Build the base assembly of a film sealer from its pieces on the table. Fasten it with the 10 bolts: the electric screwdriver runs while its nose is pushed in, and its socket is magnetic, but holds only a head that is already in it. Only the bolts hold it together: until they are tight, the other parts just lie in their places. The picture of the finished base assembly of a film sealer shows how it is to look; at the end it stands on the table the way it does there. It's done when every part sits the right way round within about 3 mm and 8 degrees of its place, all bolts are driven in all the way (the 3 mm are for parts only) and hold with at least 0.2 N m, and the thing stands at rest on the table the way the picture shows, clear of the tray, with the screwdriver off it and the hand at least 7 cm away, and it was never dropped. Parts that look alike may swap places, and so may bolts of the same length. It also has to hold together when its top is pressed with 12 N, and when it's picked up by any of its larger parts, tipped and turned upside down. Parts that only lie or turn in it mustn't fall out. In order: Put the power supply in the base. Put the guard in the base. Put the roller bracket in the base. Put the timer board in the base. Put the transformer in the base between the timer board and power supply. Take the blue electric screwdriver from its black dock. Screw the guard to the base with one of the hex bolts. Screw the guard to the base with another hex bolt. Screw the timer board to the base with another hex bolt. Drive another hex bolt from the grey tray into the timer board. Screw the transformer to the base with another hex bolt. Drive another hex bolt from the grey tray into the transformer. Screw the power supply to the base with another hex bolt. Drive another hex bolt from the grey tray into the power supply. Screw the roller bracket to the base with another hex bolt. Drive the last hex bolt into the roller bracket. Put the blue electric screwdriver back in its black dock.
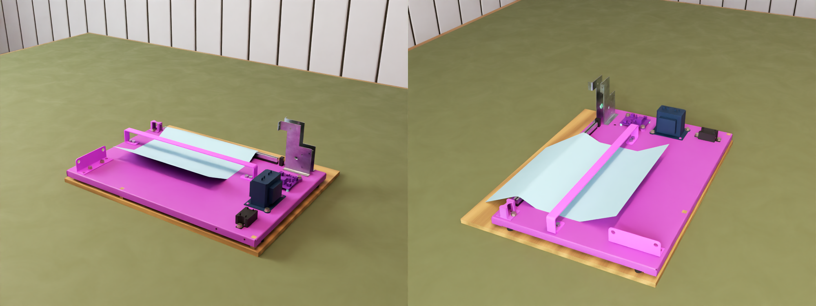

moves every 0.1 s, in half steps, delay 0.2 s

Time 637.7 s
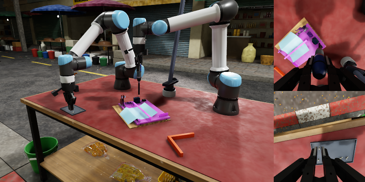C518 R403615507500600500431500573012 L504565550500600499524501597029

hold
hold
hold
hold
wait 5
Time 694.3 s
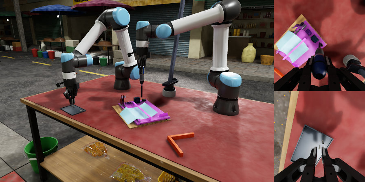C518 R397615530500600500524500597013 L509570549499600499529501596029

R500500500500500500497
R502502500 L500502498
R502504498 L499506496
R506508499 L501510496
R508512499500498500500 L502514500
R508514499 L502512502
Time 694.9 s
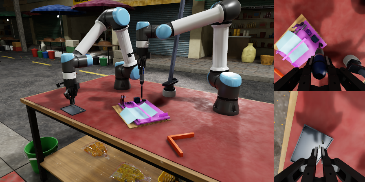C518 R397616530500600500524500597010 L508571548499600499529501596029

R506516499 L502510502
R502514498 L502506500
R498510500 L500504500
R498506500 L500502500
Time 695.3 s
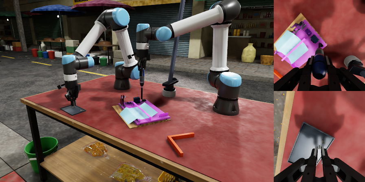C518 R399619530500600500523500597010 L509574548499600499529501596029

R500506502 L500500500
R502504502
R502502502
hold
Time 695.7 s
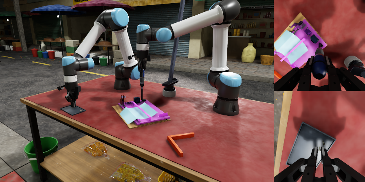C518 R399620530500600500523500597010 L509575548499600499529501596029

hold
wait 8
R500500500500500500490
L500500500
L500504498
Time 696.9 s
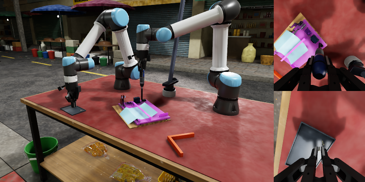C518 R399621530500600500523500597010 L509574548499600499529501596029

hold
hold
hold
hold
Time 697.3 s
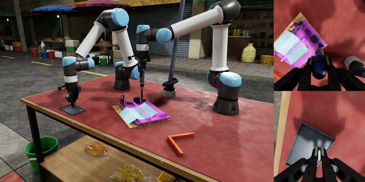C518 R399621530500600500523500597006 L509575548499600499529501596029

hold
hold
hold
hold
hold
hold
hold
hold
hold
hold
hold
hold
hold
L500500502
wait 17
R500496500 L500502500
R500492500 L500506498
R500488498 L500510498
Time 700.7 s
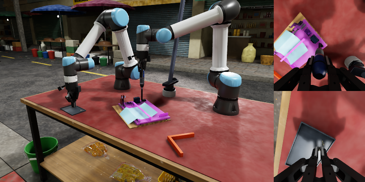C518 R399621530500600500523500597006 L509575548499600499529501596029

R499486496 L500510500
R493488489
R488492482
R484498480
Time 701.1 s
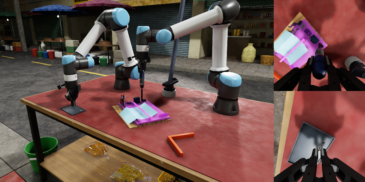C518 R399618529500600500523500597006 L509577548499600499529501596029

R484504482
R491508491 L502508500
R496510498
R498510500
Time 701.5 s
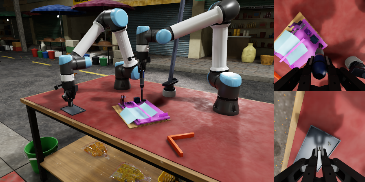C518 R396618526500600500523500597006 L509577548499600499529501596029

R500510500 L500506500
R500508498 L500508500
L500508498
R500502500 L500508498
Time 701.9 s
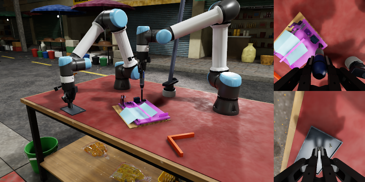C518 R396620525500600500523500597006 L509577548499600499529501596029

hold
L500508500
R500500500500500500515
R500500500500500500504
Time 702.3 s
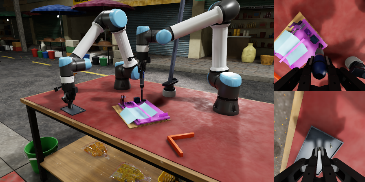C518 R396620525500600500523500597006 L509577548499600500529500596029

L502506498
hold
hold
hold
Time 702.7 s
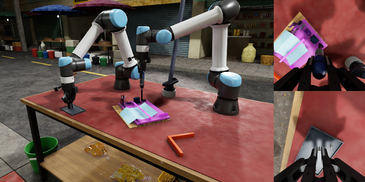C518 R396620525500600500523500597010 L509577548499600500529500596029

L500508500
R500498500
R500494500
R500488500501500504500
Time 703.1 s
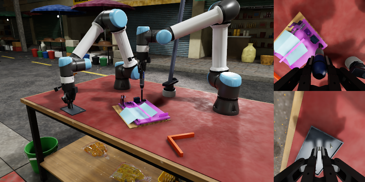C518 R396620525500600500523500597010 L509577548499600500529500596029

R498484500503500510500
R494482501504500517500
R492482503504500519500
R492486503504500517500
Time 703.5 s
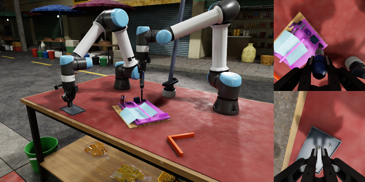C518 R395618525495600501523500597010 L509577548499600500529500596029

R494492501504500513500 L500508500
R498498500503500508500
hold
hold
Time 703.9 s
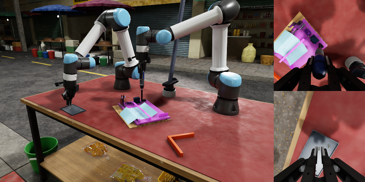C518 R394615526484599504523500597010 L509577548499600500529500596029

hold
hold
L502508500
hold
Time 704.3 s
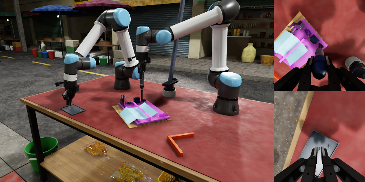C518 R394615526483598504523500597010 L509577548499600500529500596029

L500508500
hold
hold
hold
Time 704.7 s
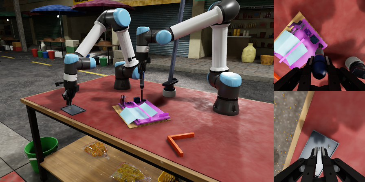C518 R394615526483598504523500597010 L509578548500600500529501596029

L500506500
hold
hold
hold
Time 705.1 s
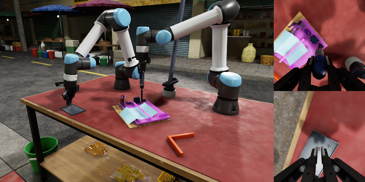C518 R394615526483598504523500597010 L509578548500600500529501596029

hold
hold
hold
hold
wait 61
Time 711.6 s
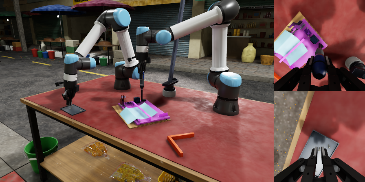C518 R394615526483598504523500597010 L509578548500600500529501596029

hold
hold
hold
hold
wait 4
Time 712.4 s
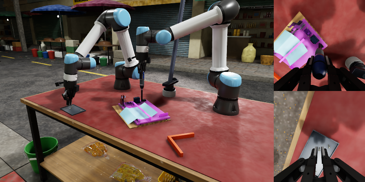C518 R394615526483598504523500597010 L509578548500600500529501596029

hold
R500502500 L500504498
R498504500 L500498498
R498510500500498500500 L500496498500498500500
R498516500 L500496500500494500500
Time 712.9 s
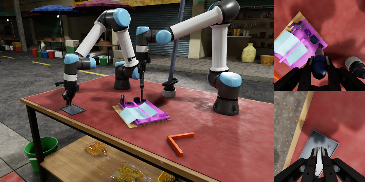C518 R394615526483598504523500597010 L509577548500600500529500596029

R498518500 L500494500500490502500
R498516502500498500500 L500492500500488502500
R498512502 L500488500500492500500
R500510500 L498486500
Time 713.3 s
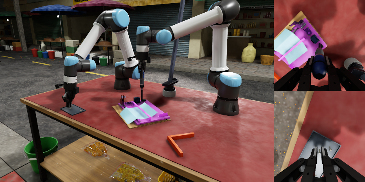C518 R393619526483598504522500598010 L509577548499600500523500597029

R500508500 L500482500
L500478500
R500502502 L498472500
L500472500
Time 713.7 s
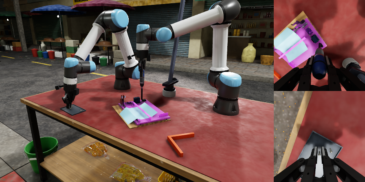C518 R393621526483598504521500598010 L509573548499600500521500598029

L500476500
R500502500 L500482500
L500490500
L500494500
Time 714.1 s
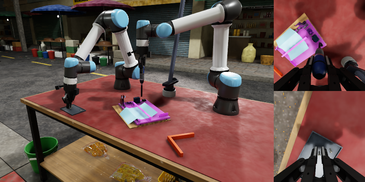C518 R393621526483598504521500598010 L509568548499600500521500598029

hold
hold
hold
hold
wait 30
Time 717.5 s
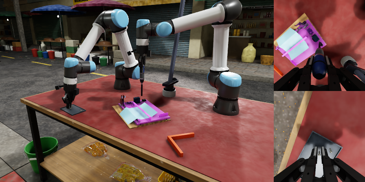C518 R393621526483598504521500598010 L509567548499600500521500598029

hold
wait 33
R500502500500500500495
R500502500500500500495
R500502500500500500494
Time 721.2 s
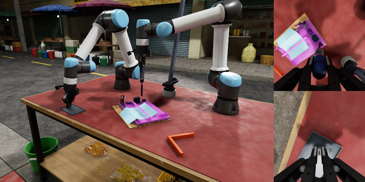C518 R393621526483598504521500598009 L509567548499600500521500598029

R500498500
hold
R498504500
hold
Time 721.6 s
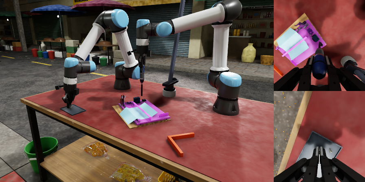C518 R393620526483598504521500598002 L509567548499600500521500598029

R500502500
hold
hold
hold
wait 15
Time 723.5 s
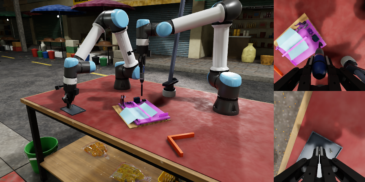C518 R393621526483598504521500598002 L509567548499600500521500598029

R500500500 L498494500
R502492500 L494482499
R506478503501500496500 L484466498500504500500
R513458506501500490500 L468452498500512500500
R528446514501498478500 L445444501500518500500
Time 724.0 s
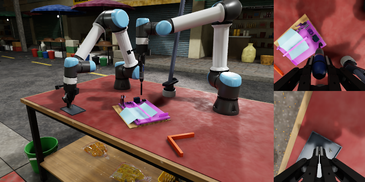C518 R393619526483599504521500598002 L508565548499600500522500598029

R549440524499498460500 L419446504500522500500
R568444535497500443500 L401450503500524500500
R581456543494504435500 L393456502500526500500
R589468546491508432500 L391460504500526500500
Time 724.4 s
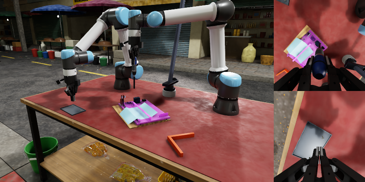C518 R401608530504600503520496598002 L493553548500600500535501593029

R593476546485512431500 L393468504500524500500
R597480547480518435500 L399480503500524502500
R597484545478522439500 L409496502502522502500
R598486541475526442500 L429512501502516502500
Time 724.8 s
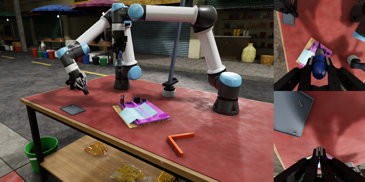C518 R421602540550586492524495597002 L470545549500600499553501585029

R596488535473532444500 L460522501500508502500
R591492528472536450500 L484520502
R582502519475536458500
R565508510483528472500 L500500500500500500500
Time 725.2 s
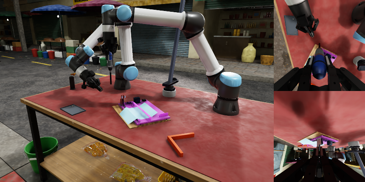C518 R442599548575556464544500590002 L457548549499600500561500579029

R544510506492514487500
R524510501
hold
hold
